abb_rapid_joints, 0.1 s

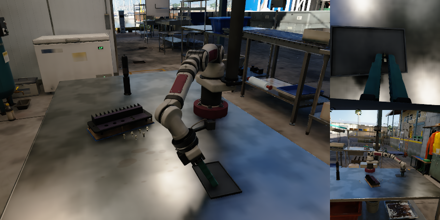R joints -51 79 36 3 92 20, 240 487 19, -48 19 -85, 16 98 13, 11. Camera 518 965 480, -25 -88 -40, -96 29 -2
MoveAbsJ [-51.0,79.1,35.6,2.9,92.3,20.4], vmax, fine, tool0;
g_MoveTo 10.7;

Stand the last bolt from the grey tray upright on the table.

MoveAbsJ [-51.0,78.7,35.9,2.9,92.5,20.4], vmax, fine, tool0;
g_MoveTo 8.4;
